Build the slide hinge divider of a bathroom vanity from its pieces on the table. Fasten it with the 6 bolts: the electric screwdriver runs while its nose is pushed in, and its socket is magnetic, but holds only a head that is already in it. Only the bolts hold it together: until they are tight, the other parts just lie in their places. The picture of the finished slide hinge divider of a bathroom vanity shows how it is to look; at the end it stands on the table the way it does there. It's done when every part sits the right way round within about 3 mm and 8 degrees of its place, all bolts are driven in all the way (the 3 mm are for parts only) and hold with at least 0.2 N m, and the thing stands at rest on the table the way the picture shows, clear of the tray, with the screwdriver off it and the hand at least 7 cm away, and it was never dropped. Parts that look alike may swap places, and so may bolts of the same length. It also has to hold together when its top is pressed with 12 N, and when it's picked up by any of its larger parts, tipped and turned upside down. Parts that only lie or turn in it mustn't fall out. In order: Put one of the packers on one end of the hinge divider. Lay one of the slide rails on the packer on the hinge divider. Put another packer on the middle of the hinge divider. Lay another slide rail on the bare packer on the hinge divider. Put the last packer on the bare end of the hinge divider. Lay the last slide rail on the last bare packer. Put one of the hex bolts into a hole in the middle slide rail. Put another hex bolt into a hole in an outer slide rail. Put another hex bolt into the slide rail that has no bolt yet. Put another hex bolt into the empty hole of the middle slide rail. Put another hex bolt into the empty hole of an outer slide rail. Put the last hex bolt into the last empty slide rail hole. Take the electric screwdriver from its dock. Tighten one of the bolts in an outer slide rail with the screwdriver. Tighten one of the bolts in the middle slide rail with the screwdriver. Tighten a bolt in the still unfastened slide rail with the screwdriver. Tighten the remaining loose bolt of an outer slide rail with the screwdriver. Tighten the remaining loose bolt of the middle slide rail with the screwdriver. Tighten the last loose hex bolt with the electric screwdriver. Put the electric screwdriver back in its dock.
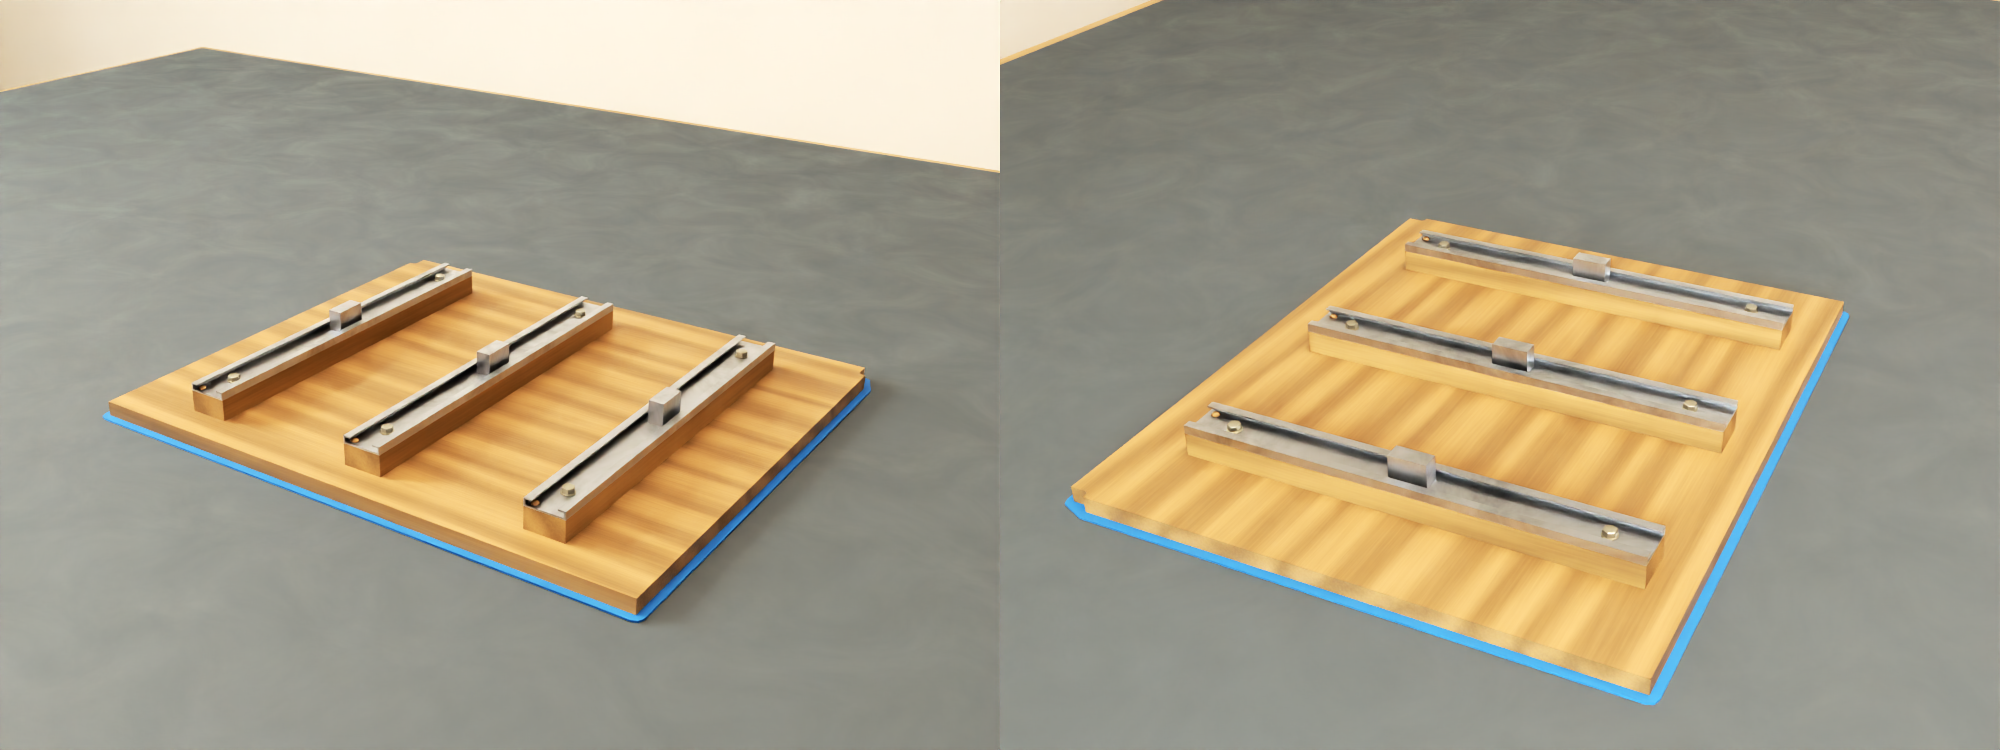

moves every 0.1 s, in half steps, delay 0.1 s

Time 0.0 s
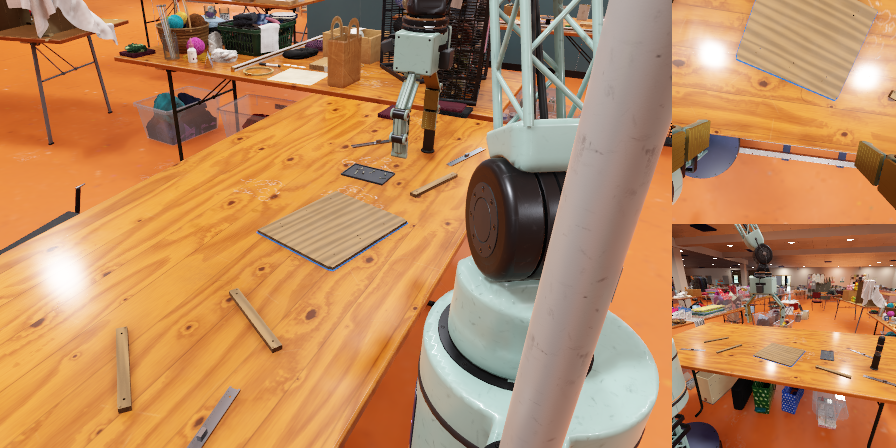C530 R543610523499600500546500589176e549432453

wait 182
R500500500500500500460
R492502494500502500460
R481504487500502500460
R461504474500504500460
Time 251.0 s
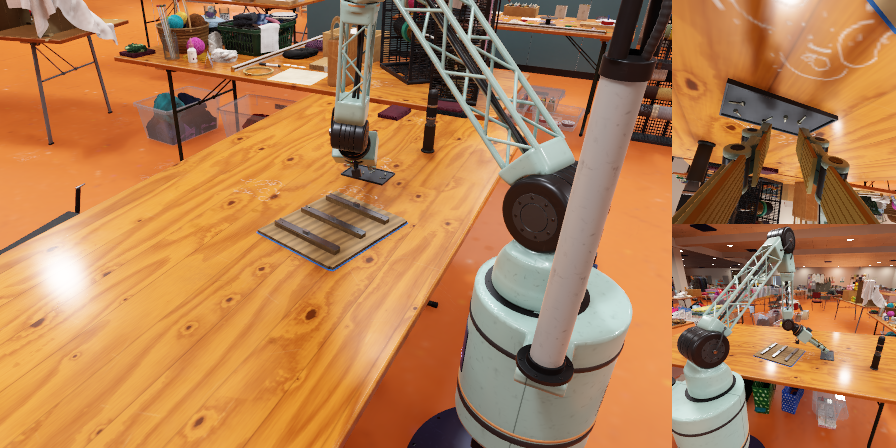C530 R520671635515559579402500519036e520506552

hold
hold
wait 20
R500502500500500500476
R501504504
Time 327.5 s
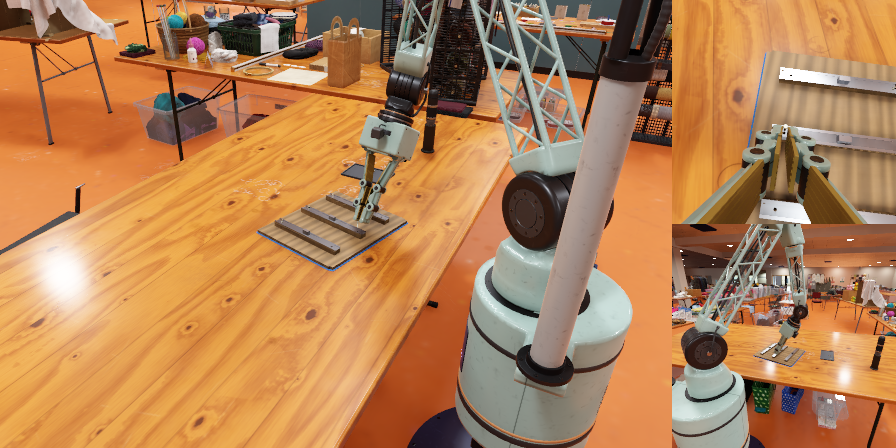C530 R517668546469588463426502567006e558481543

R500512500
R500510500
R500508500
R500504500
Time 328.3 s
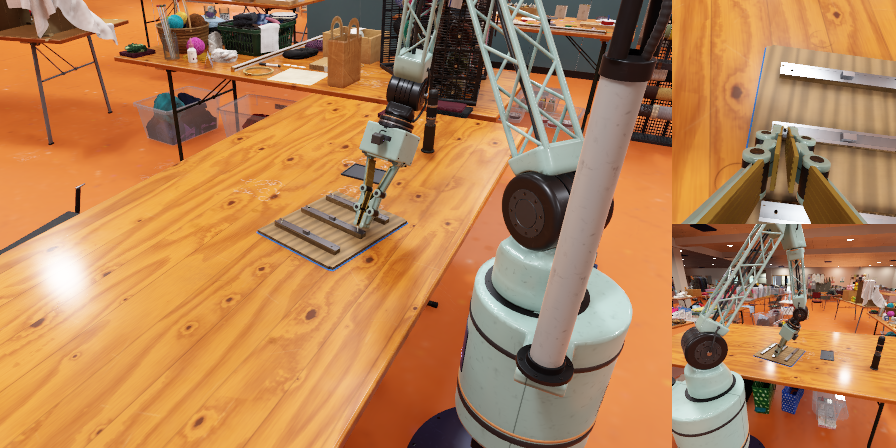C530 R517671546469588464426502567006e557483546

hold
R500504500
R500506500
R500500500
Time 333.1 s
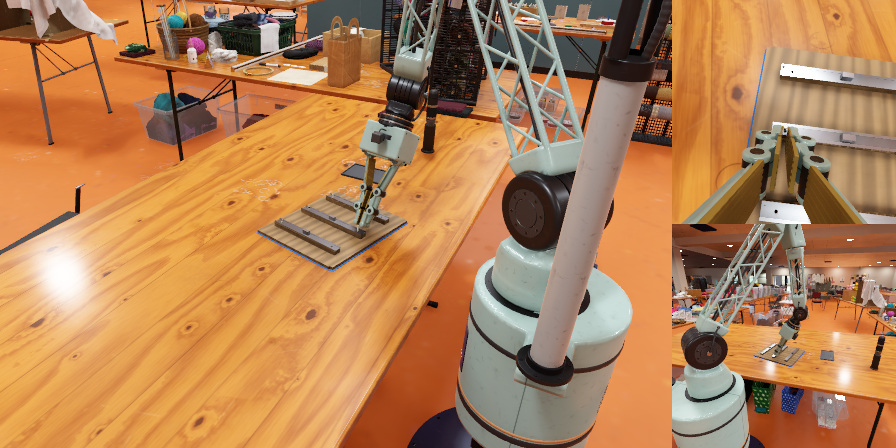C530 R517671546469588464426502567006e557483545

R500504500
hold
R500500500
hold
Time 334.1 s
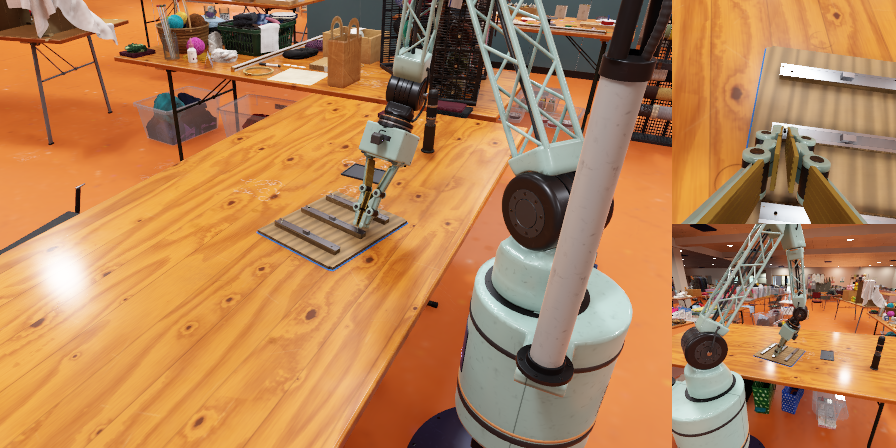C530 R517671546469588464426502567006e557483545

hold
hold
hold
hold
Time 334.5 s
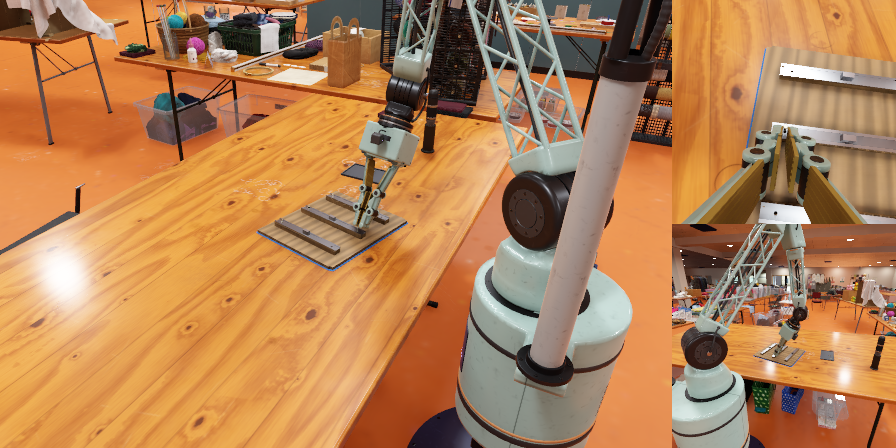C530 R517671546469588464426502567006e557483545

hold
hold
hold
hold
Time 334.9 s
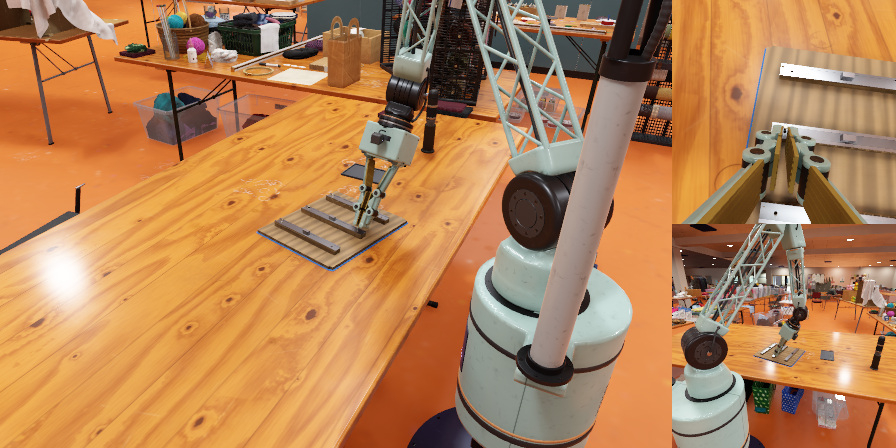C530 R517671546469588464426502567006e557483545

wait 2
R500498500
R500496500
R500496500
R500496500
R500496500498500501500
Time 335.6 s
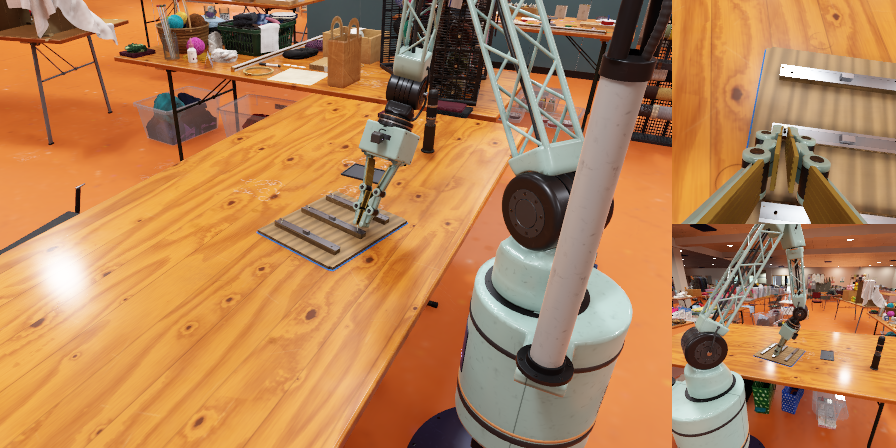C530 R517671546469588464426502567006e557483545

hold
hold
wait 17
R501502502
R501504502
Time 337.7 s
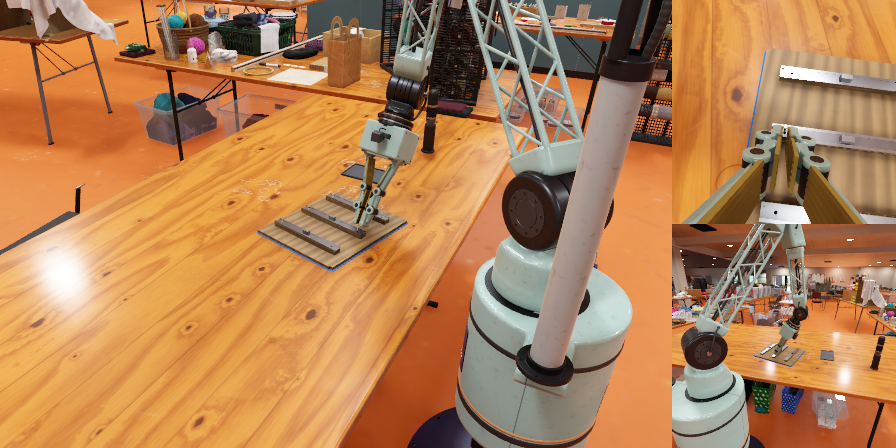C530 R517670546469588463426502567006e557483545

R501504502
R502502501
R502502501
hold
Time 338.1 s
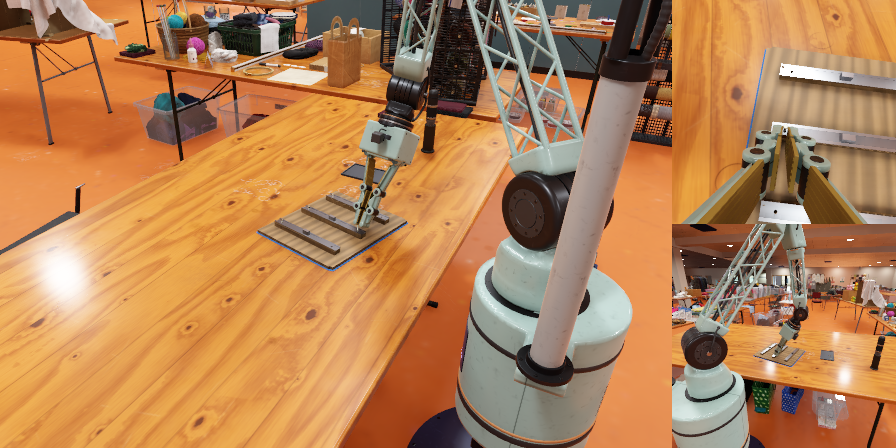C530 R517671546469588463426502567006e557483546

R500502500
R500502500
R498504501
hold
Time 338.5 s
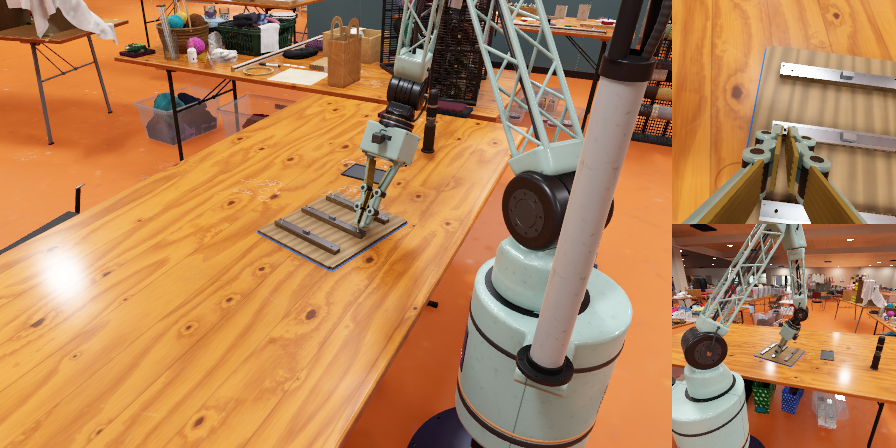C530 R518671546469588463426502567006e557484546

R500502500
R500500500
hold
hold
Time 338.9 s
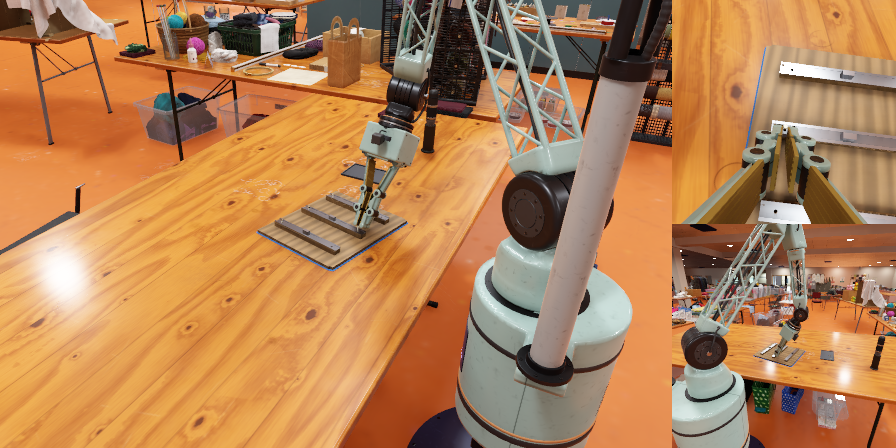C530 R517672546469588463426502567006e557484546

hold
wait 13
R499498498
hold
R499496498
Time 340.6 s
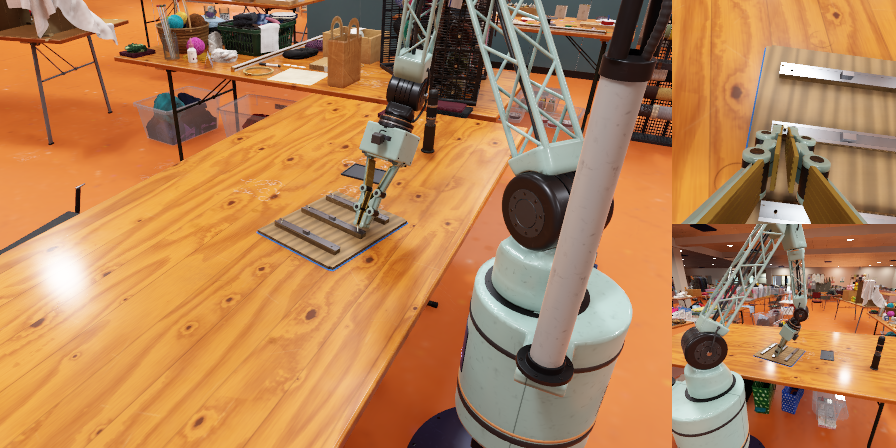C530 R517671546469588463426502567006e557484546

R500496500
R500496500
hold
hold
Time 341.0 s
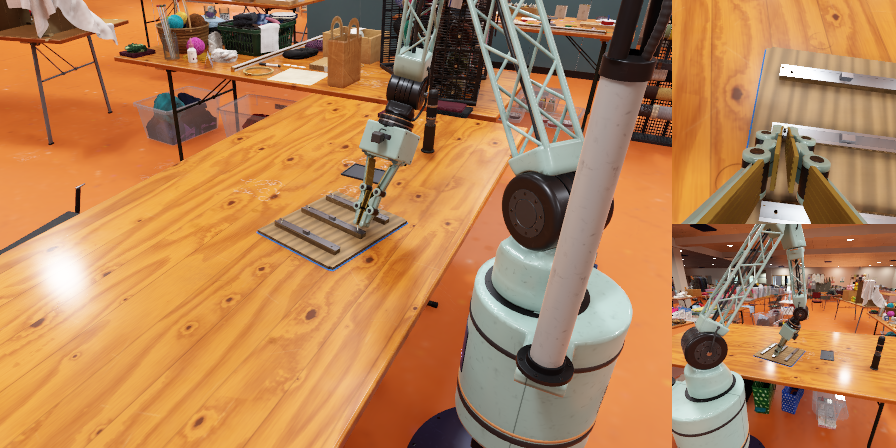C530 R517671546469588463426502567006e557483545

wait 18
R500502500
hold
R502502499
R502502499
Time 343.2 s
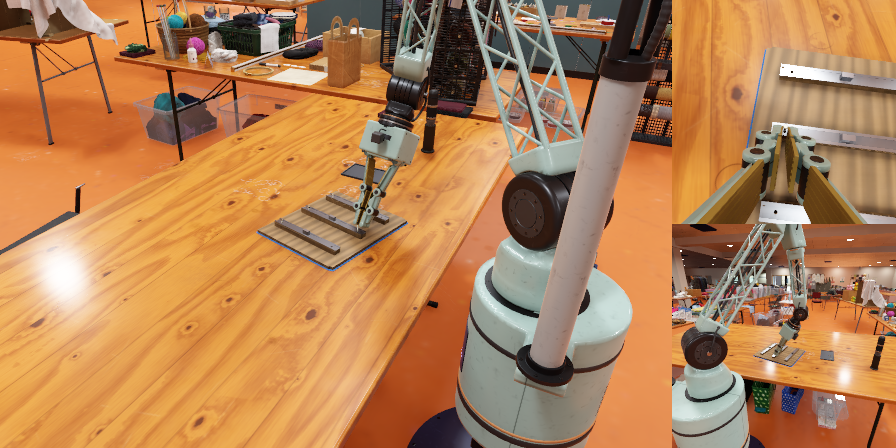C530 R517671546469588463426502567006e557483546

R500504500
R500504500
hold
R500500500
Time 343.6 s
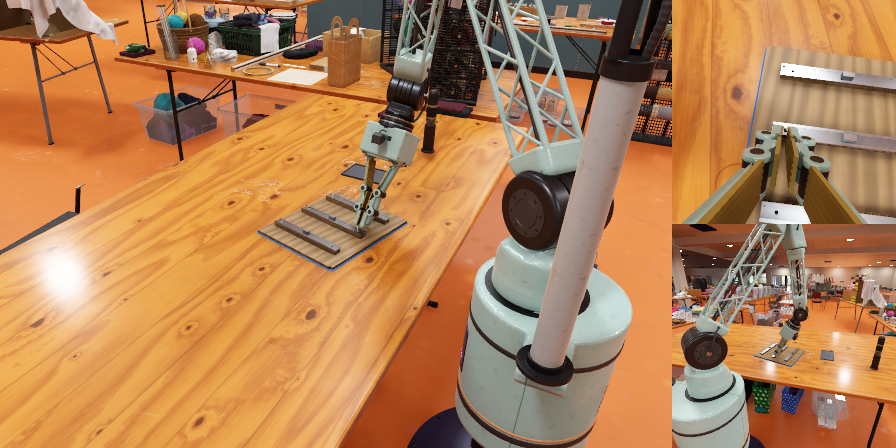C530 R518671546469587463426502567006e557484546

hold
hold
hold
hold
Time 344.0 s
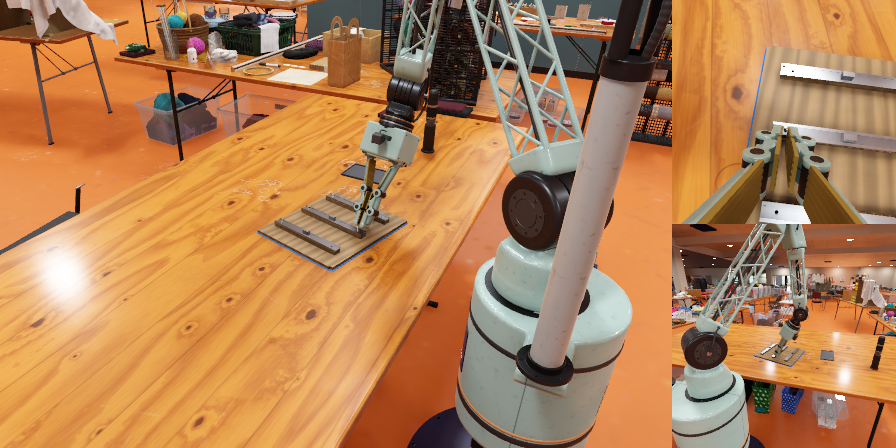C530 R518671546469588463426502567006e557484546

hold
hold
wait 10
R500498500
hold
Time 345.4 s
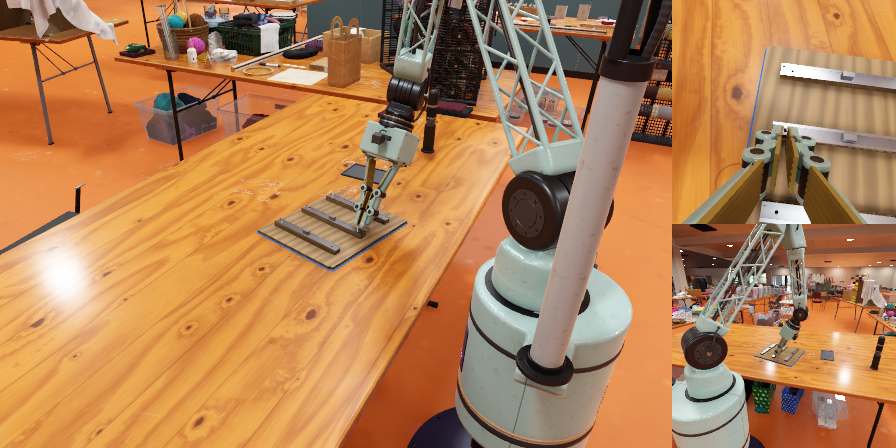C530 R518671546469588463426502567006e557484546

R500496500
R500494500
hold
hold
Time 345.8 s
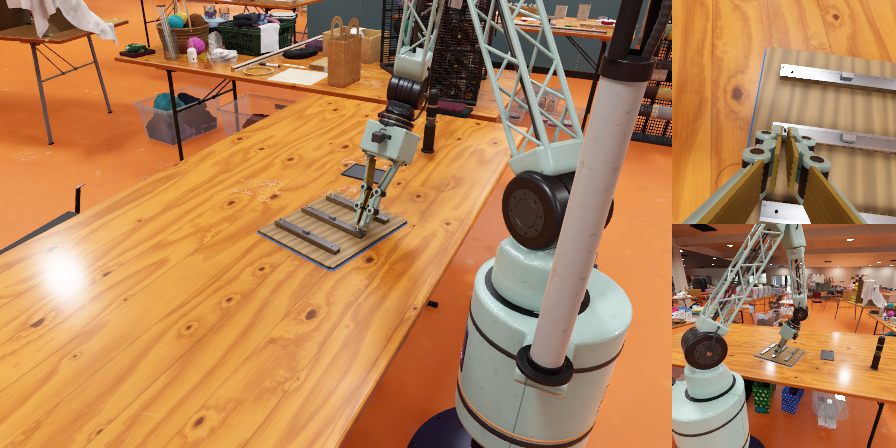C530 R518670546469588463426502567006e558483545

hold
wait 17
R498502501
R496504501
R497504503
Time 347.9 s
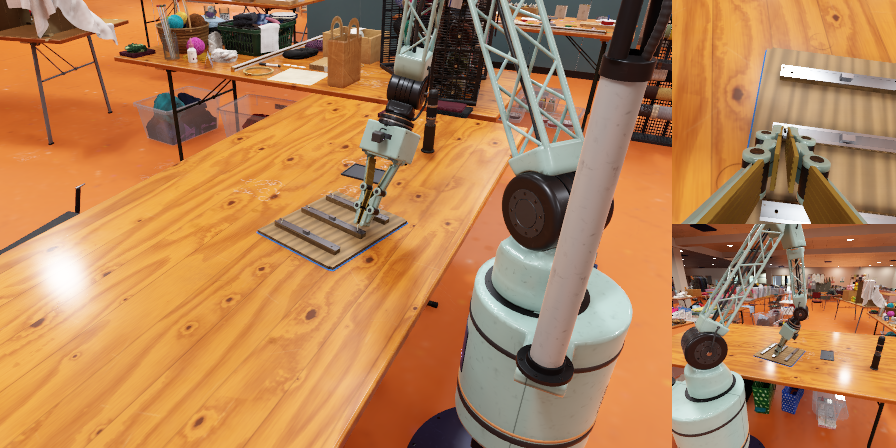C530 R517671546469588463426502567006e557483545

R499502502
R501502502
hold
R500504500
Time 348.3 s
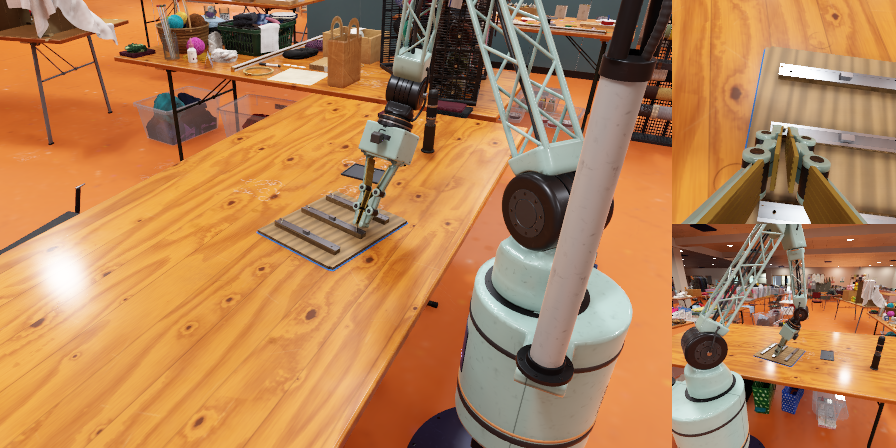C530 R517671547469588463426502567006e557484546

R500504500
R500500500
hold
hold
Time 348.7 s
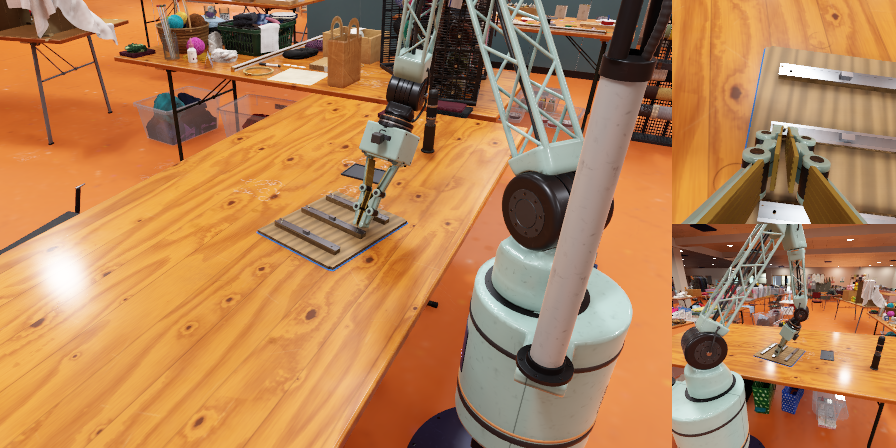C530 R517671547469587463426502567006e557484546

hold
hold
hold
hold
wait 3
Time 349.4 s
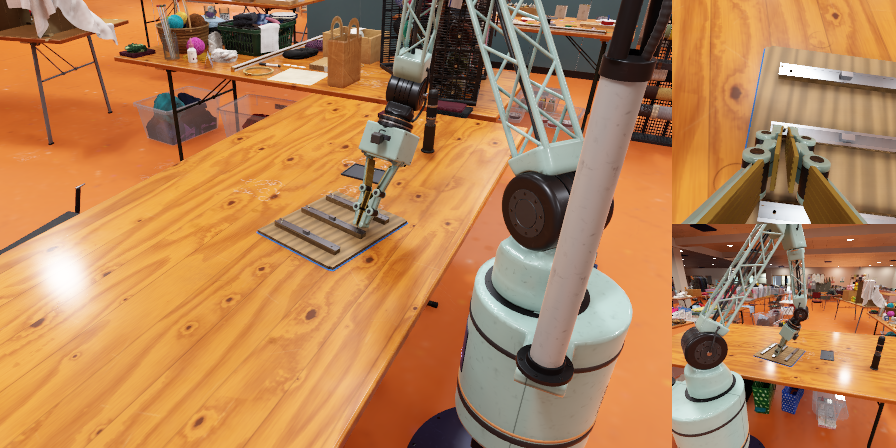C530 R517671546469588463426502567006e557484546

hold
hold
hold
hold
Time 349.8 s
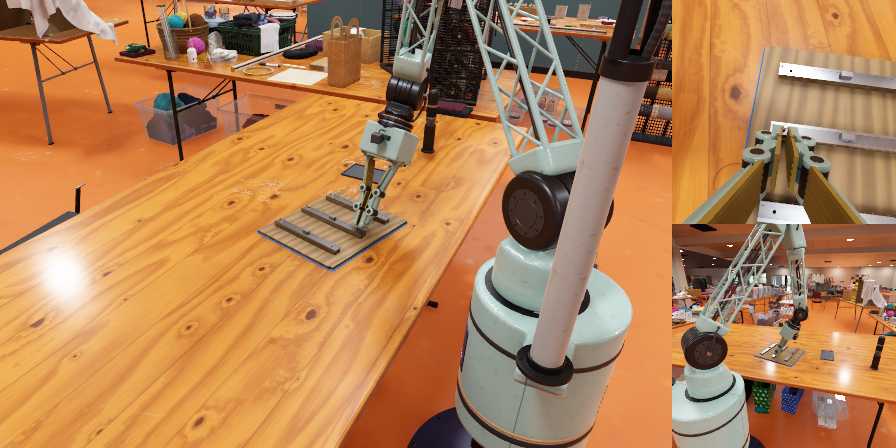C530 R517671547469588463426502567006e557484546

hold
hold
hold
hold
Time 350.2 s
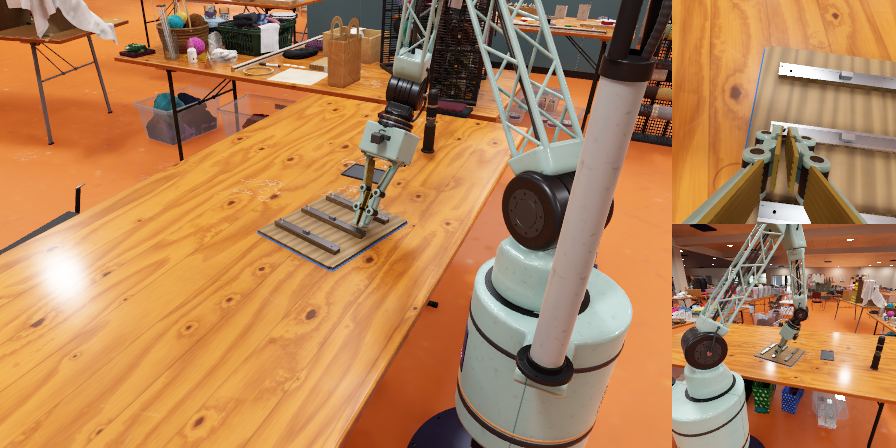C530 R517671547469588463426502567006e557484546

R500498500
hold
R502496499
R502496499
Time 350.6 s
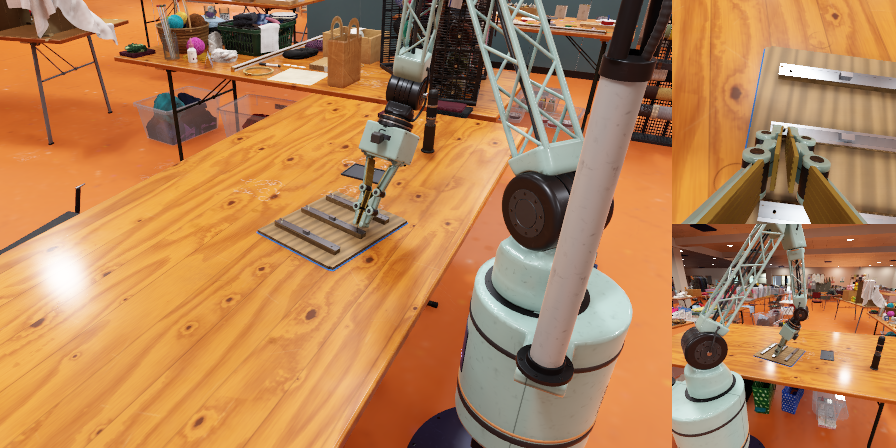C530 R517671547469588463426502567006e557483546

hold
hold
R500500500
hold
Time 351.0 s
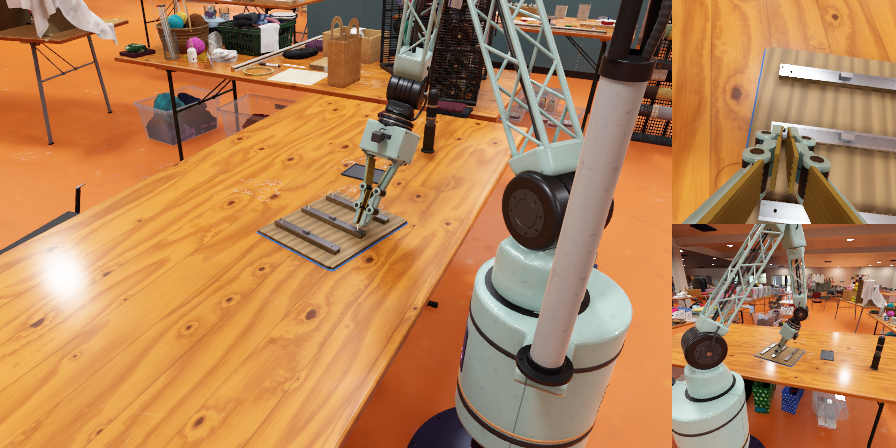C530 R517671546469588463426502567006e557483545

hold
hold
hold
hold
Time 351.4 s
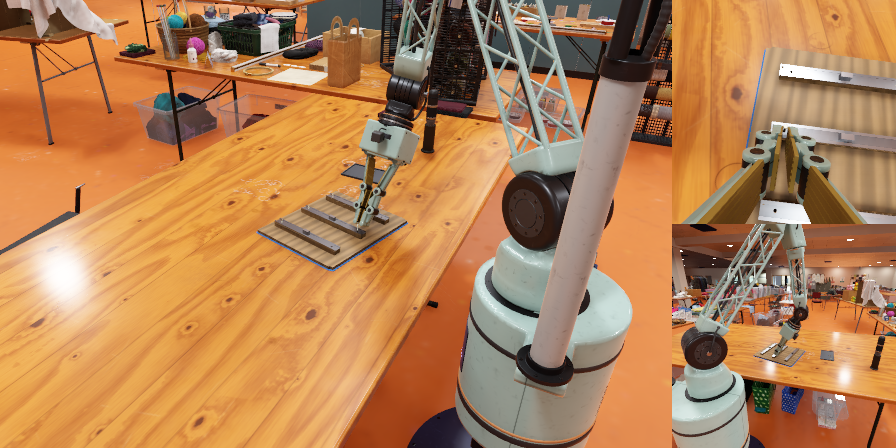C530 R517670546469588463426502567006e557483545

hold
hold
hold
hold
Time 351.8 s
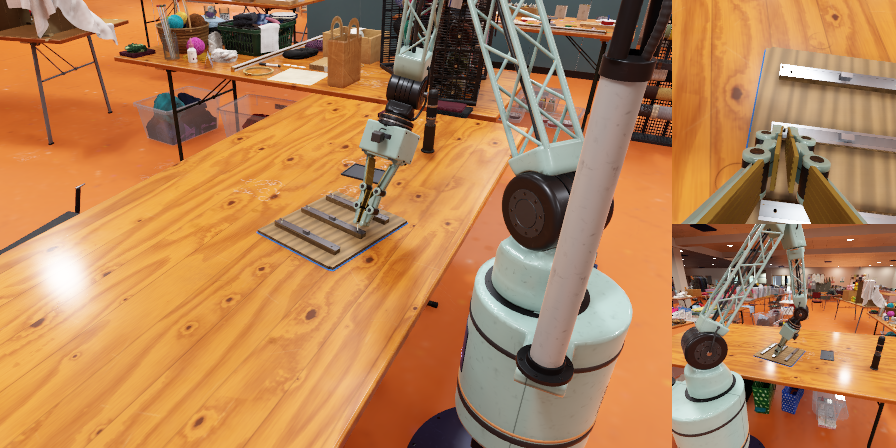C530 R517670546469588463426502567006e557483545

hold
hold
hold
hold
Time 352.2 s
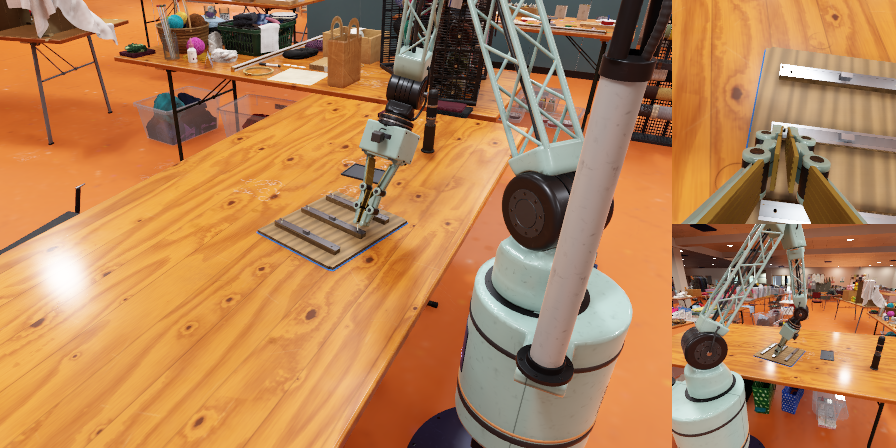C530 R517670546469588463426502567006e557483545

hold
hold
hold
hold
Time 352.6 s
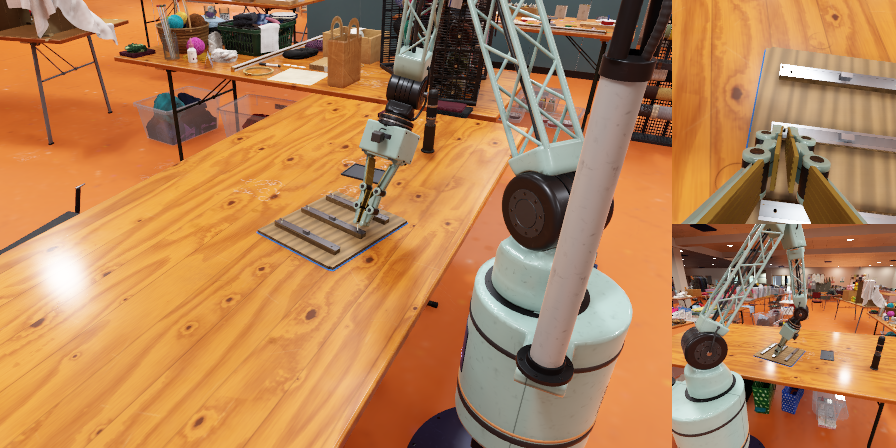C530 R517670546469588463426502567006e557483545

hold
R502500499
R502502499
R502502501
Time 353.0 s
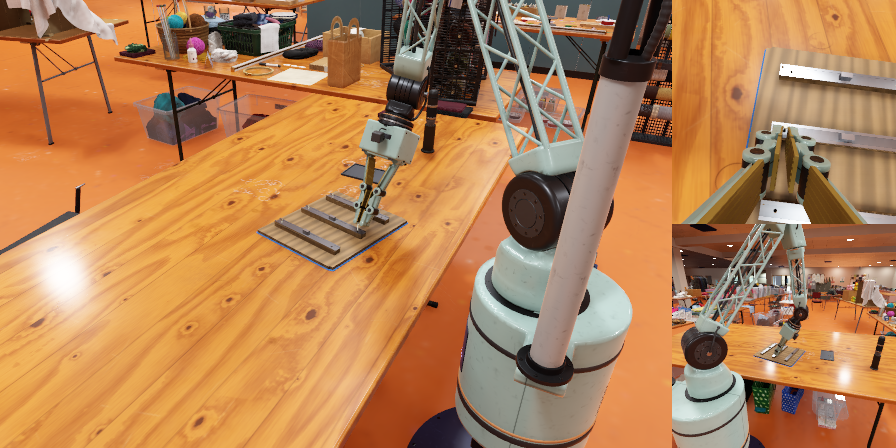C530 R517670546469588463426502567006e557483545

hold
R500502500
R499504498501500498500
hold
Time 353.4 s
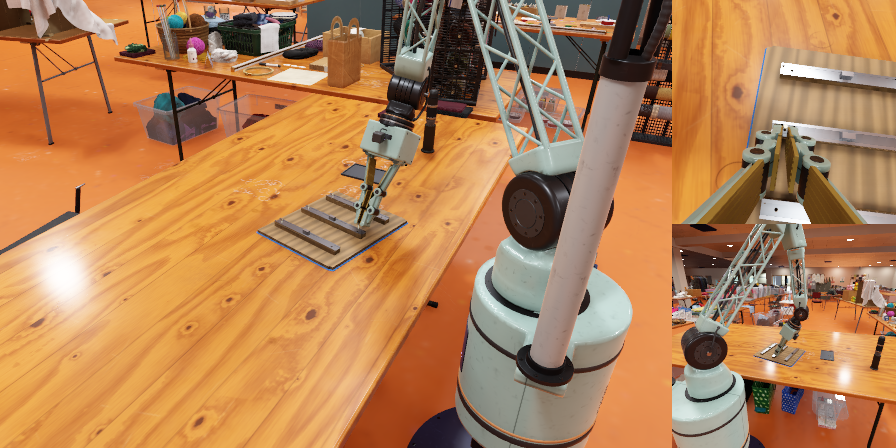C530 R518671547469588463426502567006e558483546

R500500500
R501502502
R500504500
R500500500
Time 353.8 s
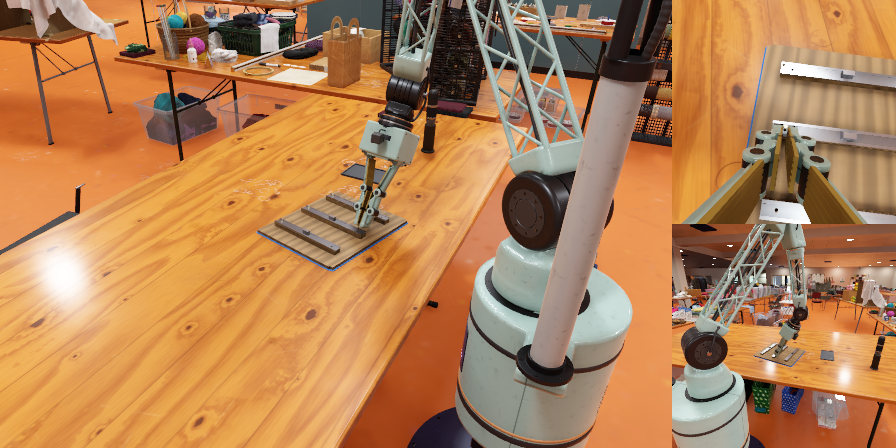C530 R518671546470588463426502567006e557483545

hold
hold
hold
hold
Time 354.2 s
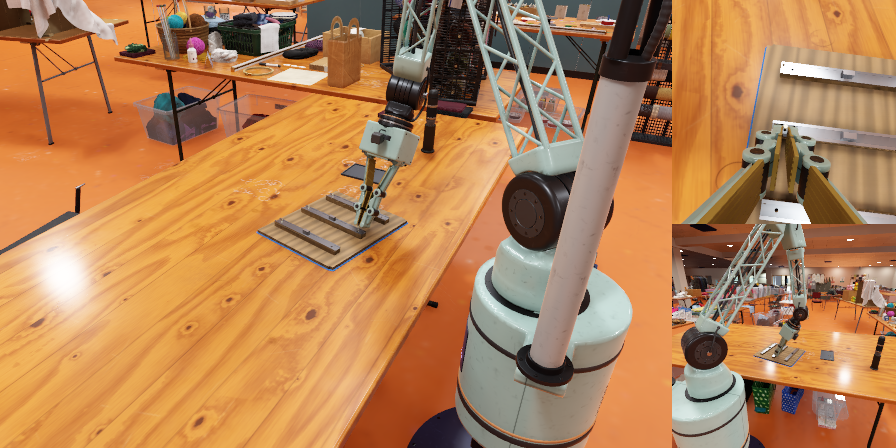C530 R518671546470588463426502567006e557483545

hold
hold
hold
hold
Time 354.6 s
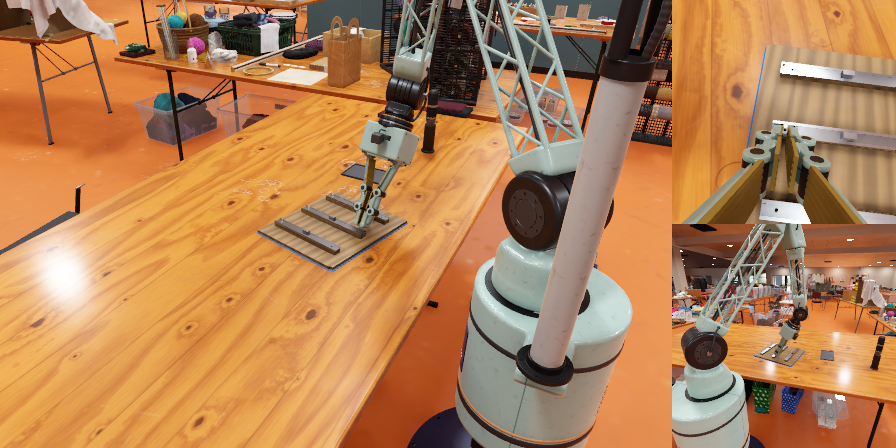C530 R518671546470588463426502567006e557483545

hold
hold
hold
hold
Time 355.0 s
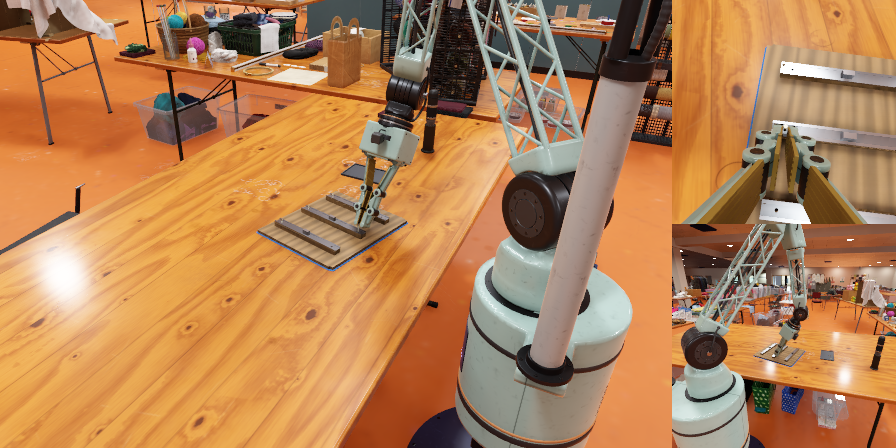C530 R518671546470588463426502567006e557483545

hold
hold
hold
hold
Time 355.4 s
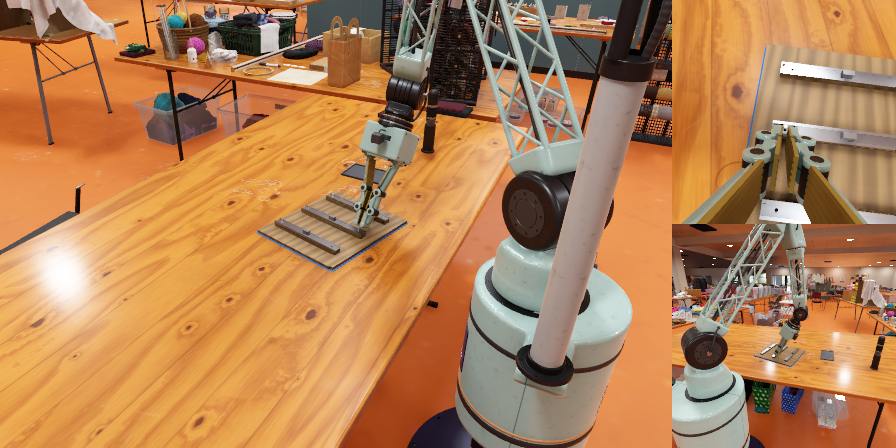C530 R518671546470588463426502567006e557483545

hold
R500496500
R500492500
R499482498
